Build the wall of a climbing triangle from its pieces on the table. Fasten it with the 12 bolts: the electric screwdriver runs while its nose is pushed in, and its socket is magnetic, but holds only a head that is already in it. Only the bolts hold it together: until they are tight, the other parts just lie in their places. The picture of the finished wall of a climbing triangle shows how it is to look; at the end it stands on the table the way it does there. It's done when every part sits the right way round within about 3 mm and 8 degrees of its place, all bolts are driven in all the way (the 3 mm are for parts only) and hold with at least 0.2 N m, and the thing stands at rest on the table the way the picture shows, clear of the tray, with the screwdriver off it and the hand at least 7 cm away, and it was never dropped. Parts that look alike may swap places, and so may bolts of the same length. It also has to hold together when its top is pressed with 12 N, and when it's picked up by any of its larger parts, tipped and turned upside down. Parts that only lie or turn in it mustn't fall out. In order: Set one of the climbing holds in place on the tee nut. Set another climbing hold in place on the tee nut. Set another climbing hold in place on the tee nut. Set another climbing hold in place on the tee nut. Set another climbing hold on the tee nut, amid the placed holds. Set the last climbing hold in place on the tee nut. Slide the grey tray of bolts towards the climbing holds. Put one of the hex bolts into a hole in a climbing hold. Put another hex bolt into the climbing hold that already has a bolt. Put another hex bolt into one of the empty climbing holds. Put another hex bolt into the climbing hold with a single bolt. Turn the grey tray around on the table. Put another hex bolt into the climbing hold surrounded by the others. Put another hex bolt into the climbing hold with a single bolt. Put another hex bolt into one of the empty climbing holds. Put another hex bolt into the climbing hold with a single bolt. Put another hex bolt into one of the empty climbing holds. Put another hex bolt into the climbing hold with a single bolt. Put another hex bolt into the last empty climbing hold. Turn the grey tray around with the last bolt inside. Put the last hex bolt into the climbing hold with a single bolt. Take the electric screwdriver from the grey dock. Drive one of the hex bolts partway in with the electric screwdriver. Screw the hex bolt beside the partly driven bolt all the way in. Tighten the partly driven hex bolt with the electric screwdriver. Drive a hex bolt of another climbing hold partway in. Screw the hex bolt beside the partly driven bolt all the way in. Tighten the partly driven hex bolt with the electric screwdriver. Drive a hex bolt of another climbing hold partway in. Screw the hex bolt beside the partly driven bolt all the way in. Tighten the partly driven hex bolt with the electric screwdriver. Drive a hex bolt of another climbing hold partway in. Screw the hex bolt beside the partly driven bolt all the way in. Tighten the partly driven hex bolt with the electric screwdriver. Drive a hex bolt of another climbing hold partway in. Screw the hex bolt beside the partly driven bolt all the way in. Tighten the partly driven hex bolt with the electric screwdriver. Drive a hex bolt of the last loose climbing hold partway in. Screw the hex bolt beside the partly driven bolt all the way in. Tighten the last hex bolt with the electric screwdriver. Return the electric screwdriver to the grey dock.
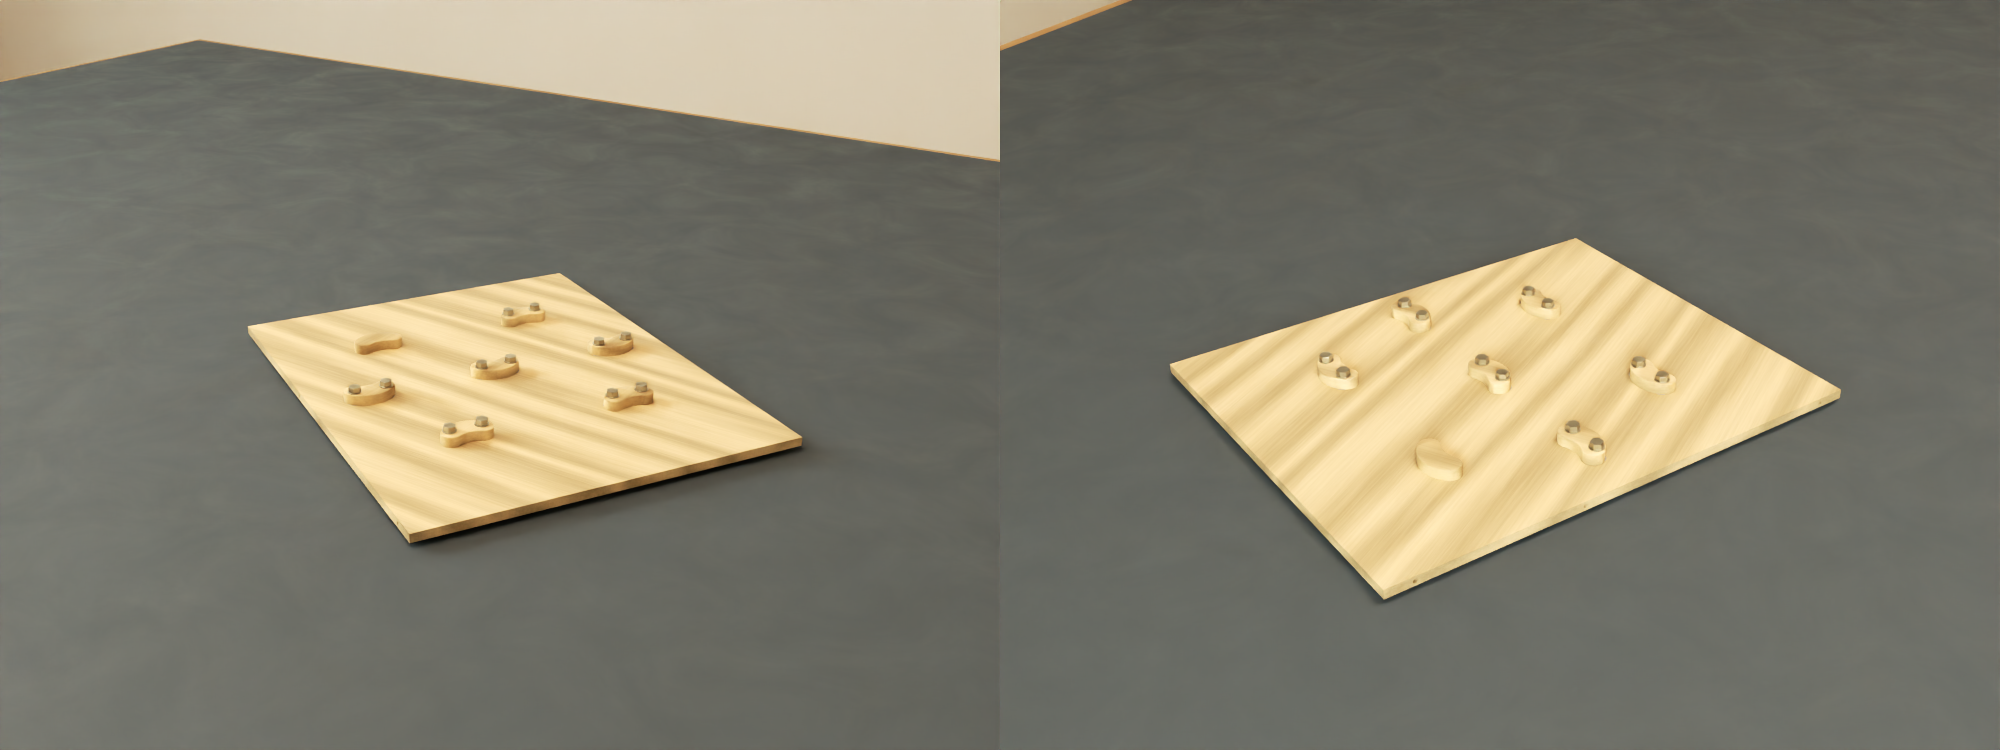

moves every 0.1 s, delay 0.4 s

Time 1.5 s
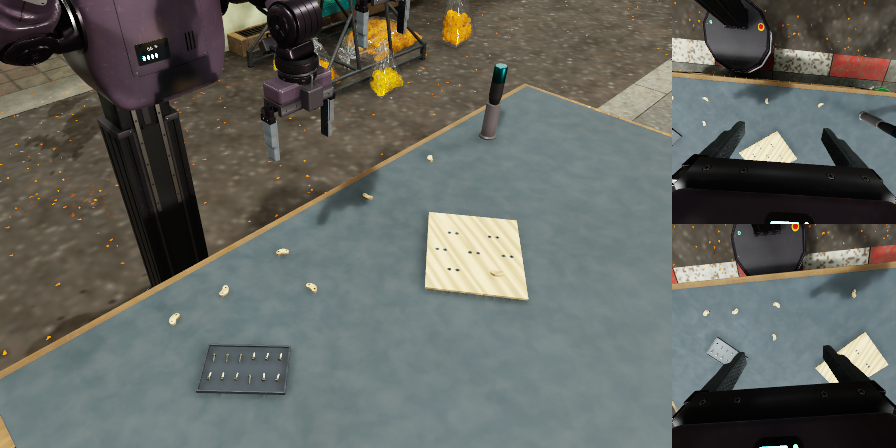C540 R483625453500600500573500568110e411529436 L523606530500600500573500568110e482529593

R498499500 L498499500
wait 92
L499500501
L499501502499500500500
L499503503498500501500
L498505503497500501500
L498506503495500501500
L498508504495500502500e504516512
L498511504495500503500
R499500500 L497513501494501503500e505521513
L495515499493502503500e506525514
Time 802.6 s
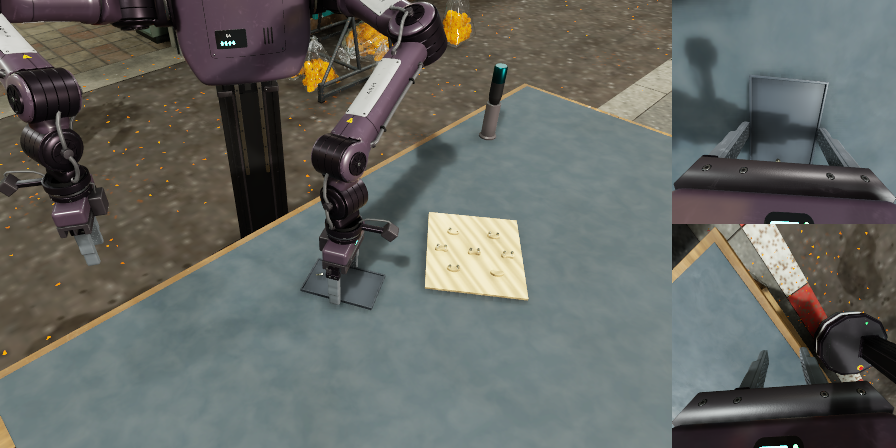C540 R392660422500600500477500597044e347569477 L502695437500600500465500406096e536590492

hold
hold
hold
hold
hold
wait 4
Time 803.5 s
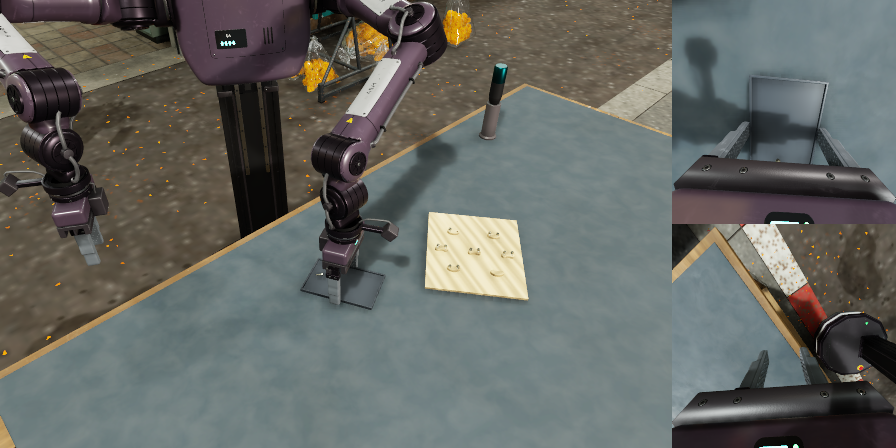C540 R392660422500600500477500597044e347569477 L502695437500600500465500406096e536590492

hold
hold
hold
hold
hold
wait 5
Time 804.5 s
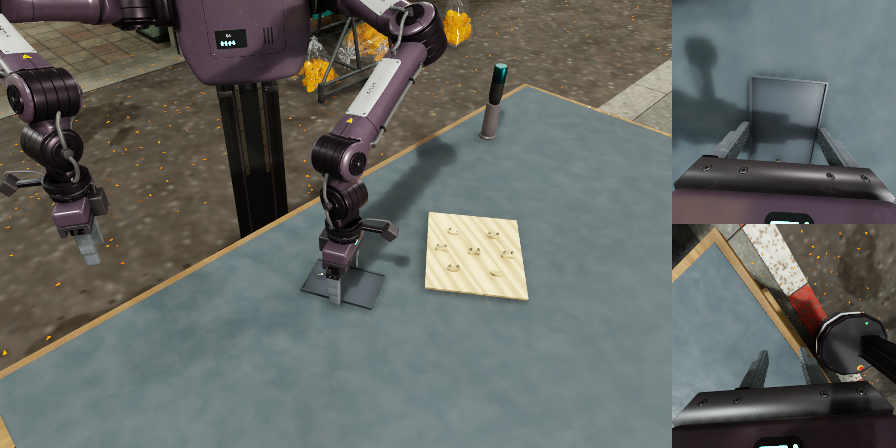C540 R392660422500600500477500597044e347569477 L502695437500600500465500406096e536590492

hold
hold
hold
hold
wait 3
L500499501500500501514
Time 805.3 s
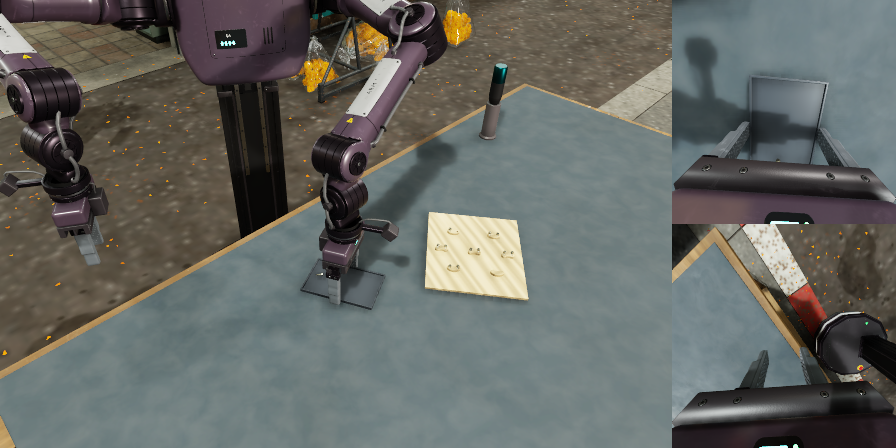C540 R392660422500600500477500597044e347569477 L502695437500600500465500406096e536590492

L500501501
hold
hold
hold
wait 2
L501497502
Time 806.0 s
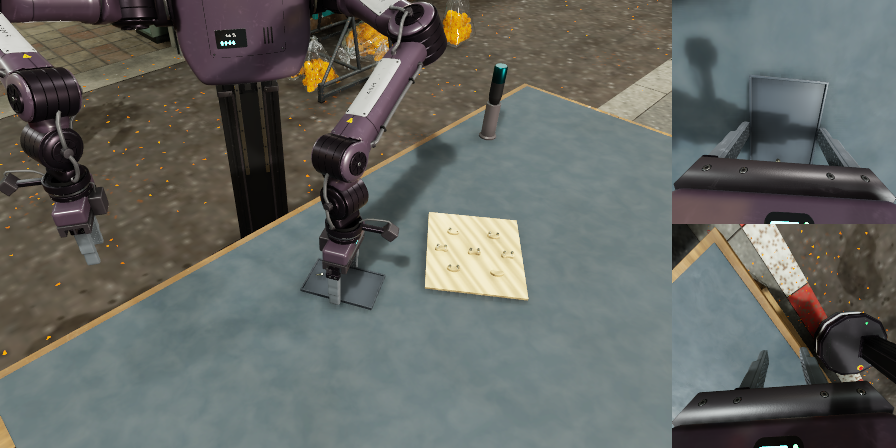C540 R392660422500600500477500597044e347569477 L502695437500600500465500406096e536590492

L501492502
L501482502
L500472501
L499470501498502499500
L498475502495505498460
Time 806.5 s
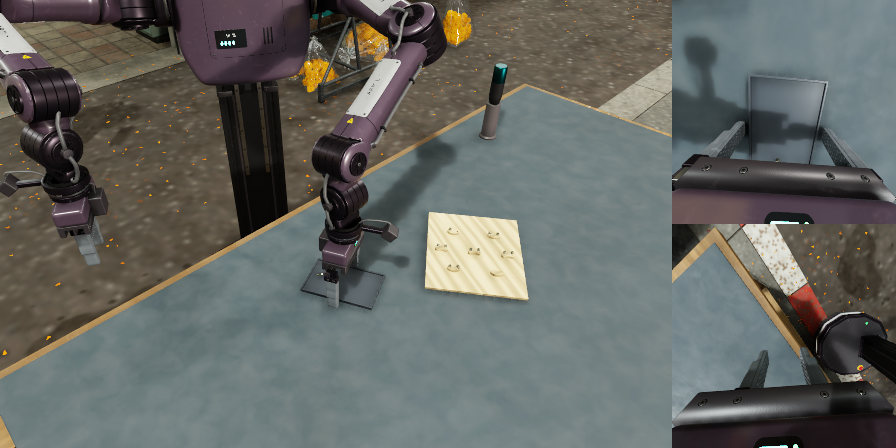C540 R392660422500600500477500597044e347569477 L502695437500600500465500406110e536590492

L498483502491508495460
L497492503488511493460
L495498503486513491500
L494499503485515490500
L493499503484516488500e495492498
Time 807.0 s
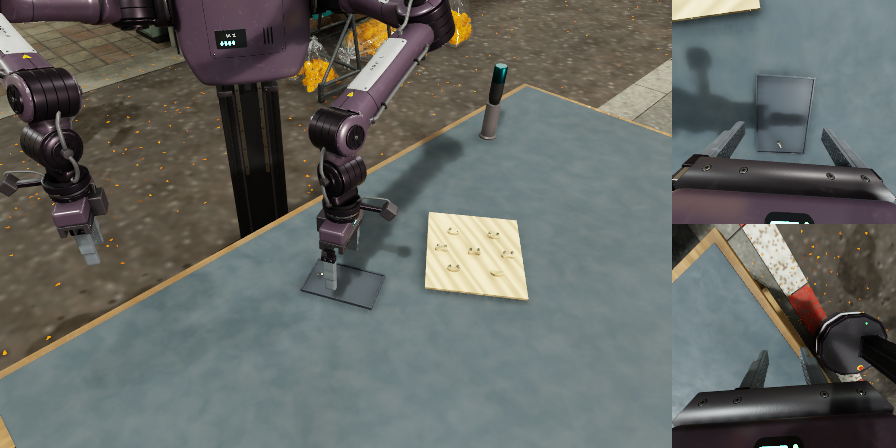C540 R392660422500600500477500597044e347569477 L501683437501600496462497408110e540582494

L493499503484515487500
L493499503485514486460
L492499504486514486460
L493498505486513485460
L494498505486512483460
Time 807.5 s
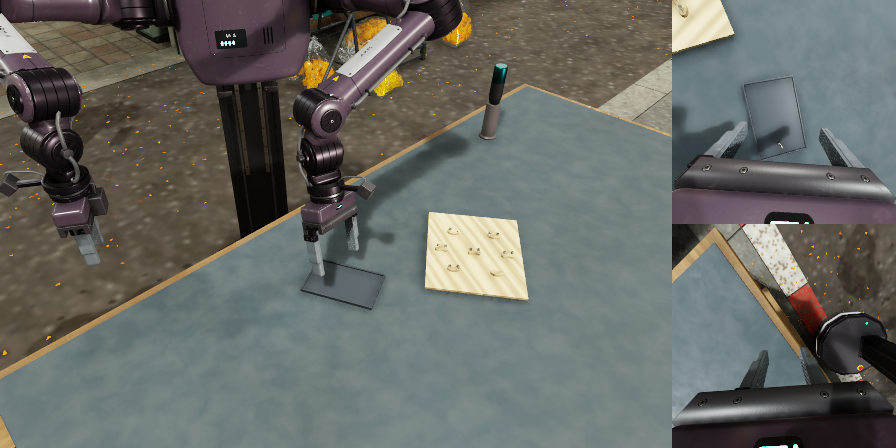C540 R392660422500600500477500597044e347569477 L498681438516592465435483426088e540577495

L493498504487511483460
L493498502489510485460
L495503502491507487466
L497512503493505490500e473519492
L498517503496503494500
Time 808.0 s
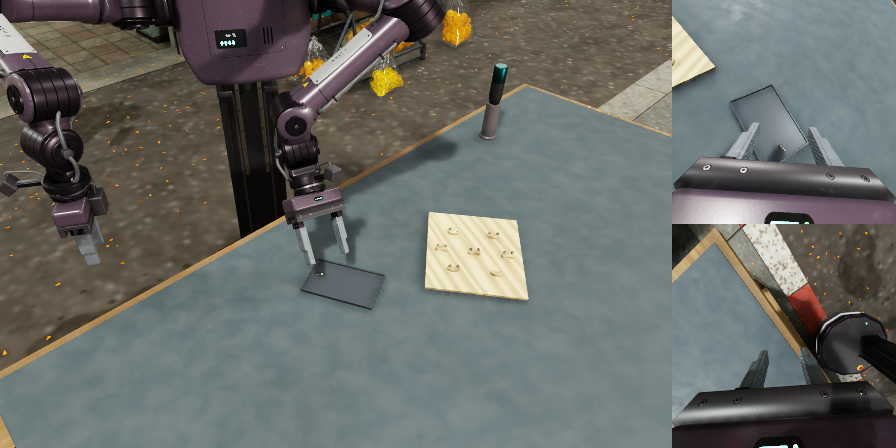C540 R392660422500600500477500597044e347569477 L494680439527575439416487447061e531578490

L500518502498501497500
L501517502e500519501
L500514503
L501508502e504510502
hold
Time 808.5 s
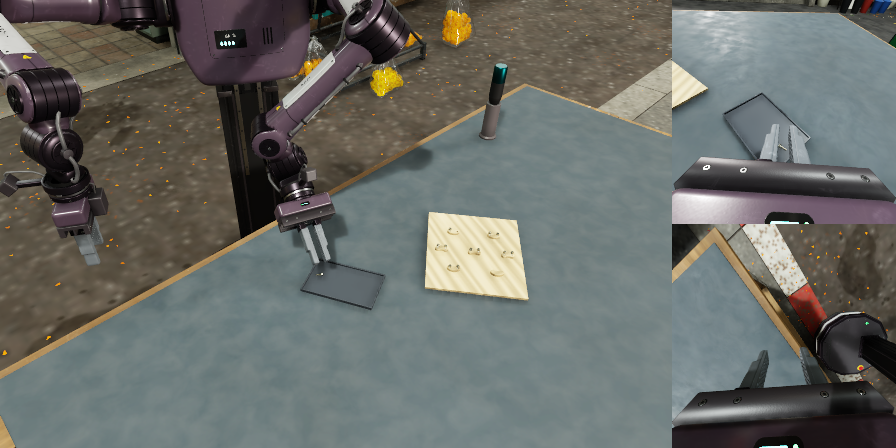C540 R392660422500600500477500597044e347569476 L491686440533558426409500460013e516588486

hold
hold
hold
hold
hold
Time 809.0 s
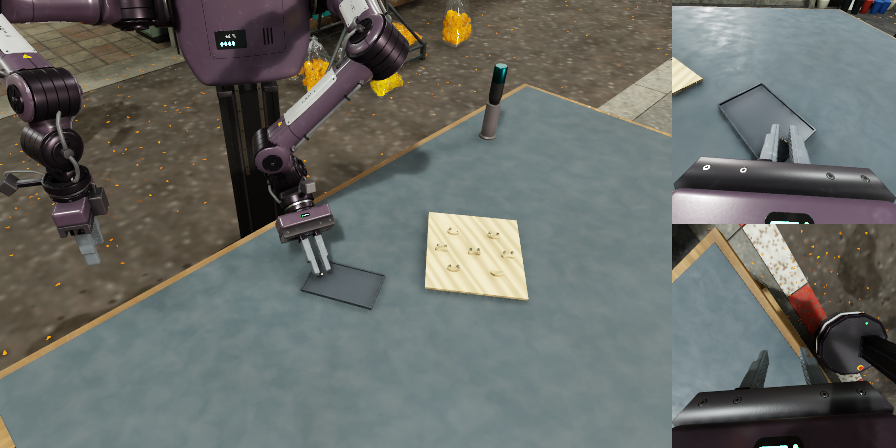C540 R392660422500600500477500597044e347569477 L491691440533558425409500460013e517593486

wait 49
L501500502
L502502502499497500500
L503504502499494500500
L502505502
L501504501
L501503501
hold
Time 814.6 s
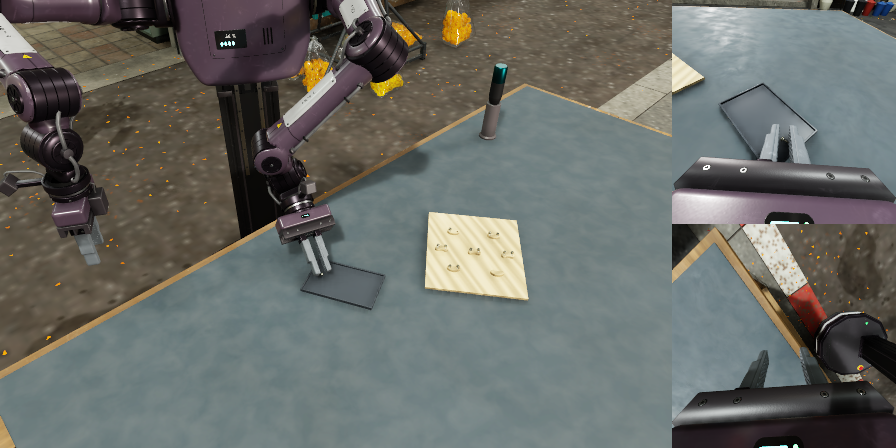C540 R392660422500600500477500597044e347569477 L492692440536557426410500456013e517596486

hold
hold
hold
hold
hold
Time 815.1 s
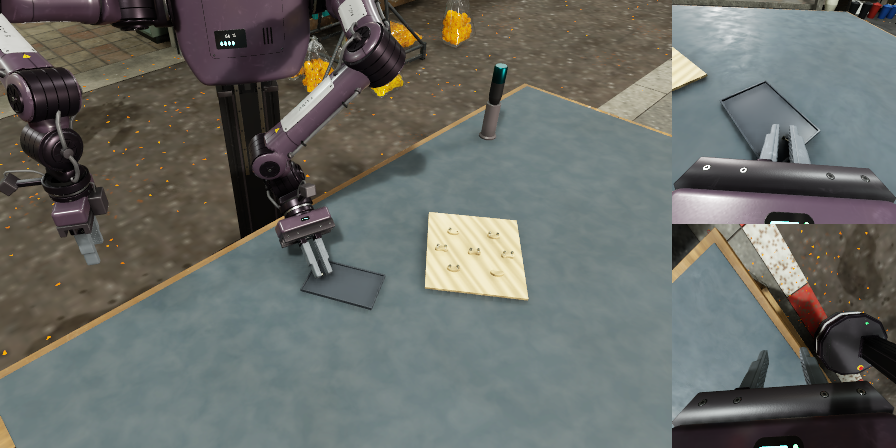C540 R392660422500600500477500597044e347569476 L492693440537556426411500455013e516597486

hold
hold
L500501502501500500497
L500501502501500500497
L500501502501500501497
L501501502500500501497
L501501502500500500497
hold
L500502502501500500497
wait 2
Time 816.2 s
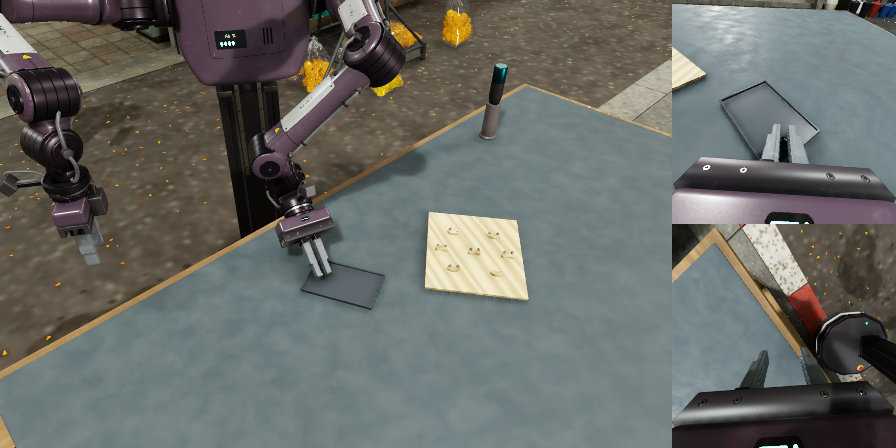C540 R392660422500600500477500597044e347569476 L492693440537557426411500455010e516597486

hold
L501499501500500500500
hold
hold
hold
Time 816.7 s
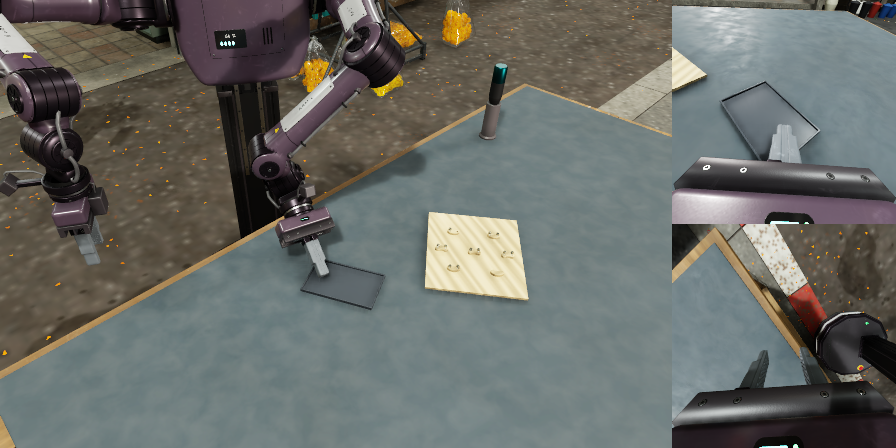C540 R392660422500600500477500597044e347569476 L492693440537557426411500455000e516597486

hold
hold
hold
hold
hold
hold
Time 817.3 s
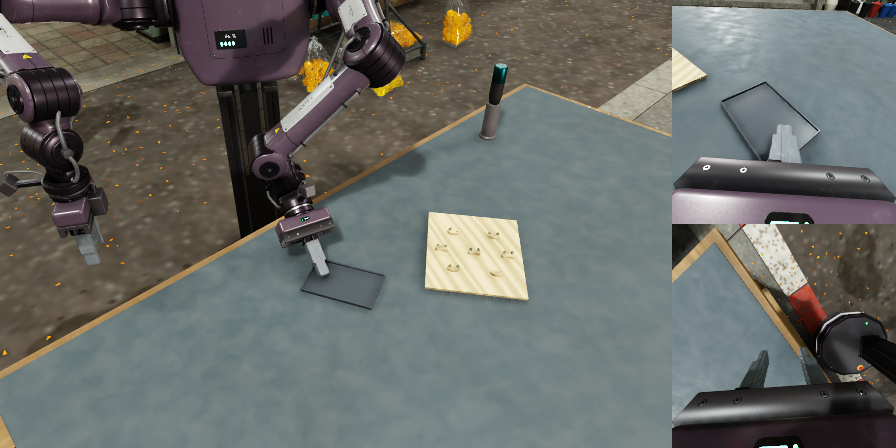C540 R392660422500600500477500597044e347569477 L492693440537557427411501455000e516597486

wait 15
L500498501500500500513
hold
hold
hold
hold
hold
L501499502
L501495501
L501491501500500500531
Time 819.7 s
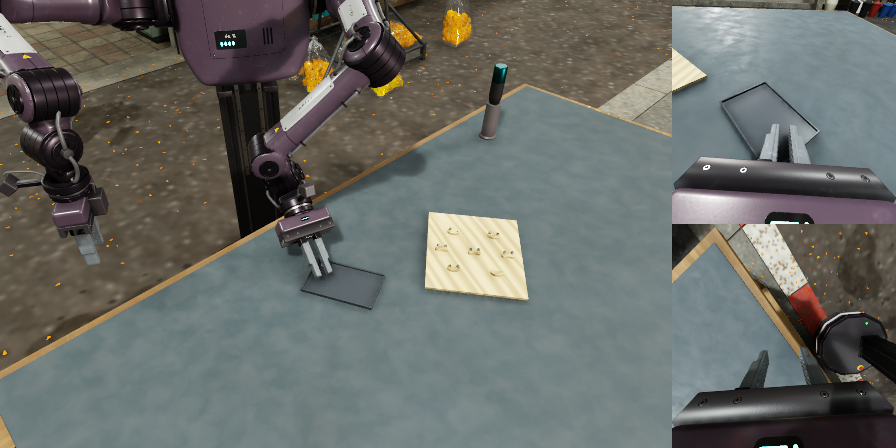C540 R392660422500600500477500597044e347569477 L492692440537557427411501455013e516596486

L501487501
L501485501
L501485501
L500488502
hold
L500498501
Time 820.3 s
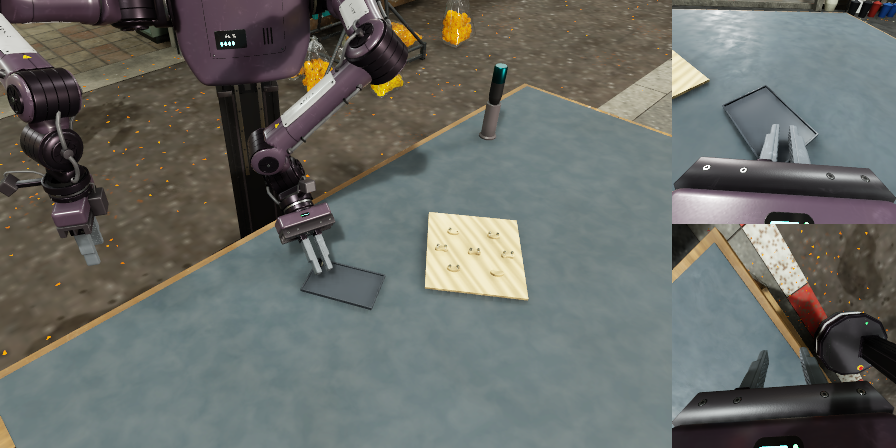C540 R392660422500600500477500597044e347569477 L492688440537557427411501455020e518593486

hold
hold
hold
hold
hold
